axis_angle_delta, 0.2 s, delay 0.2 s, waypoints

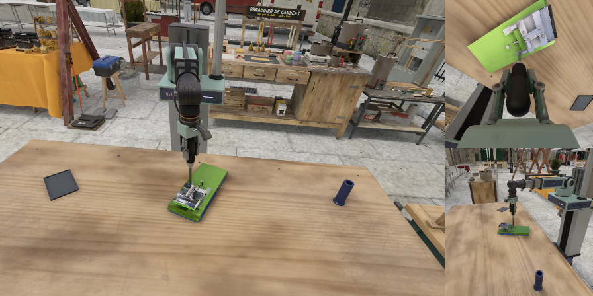R 611 99 192, 1 1 -100, 69 -73 -1, 32. Base. Camera 1276 181 686, -82 4 -57, -1 100 8

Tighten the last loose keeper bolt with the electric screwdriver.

position: 0.0 0.0 -0.5; rotation: -0.35 -0.93 -0.11 0.2; gripper: 0.0
base: 0.0 0.1 0.0
